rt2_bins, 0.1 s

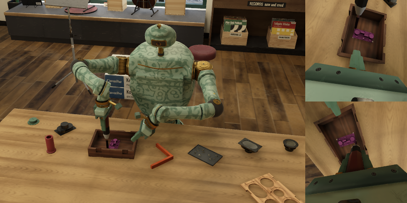R 610 -205 160, 1 1 -100, 100 -5 0, 31. L 583 -69 82, 5 -64 -77, -100 -7 0, 0. Base. Camera 1918 236 1089, -86 -14 -50, -16 99 1

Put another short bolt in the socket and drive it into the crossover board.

0 129 131 128 128 128 128 205 128 128 128 128 128 128 250 128 128 128
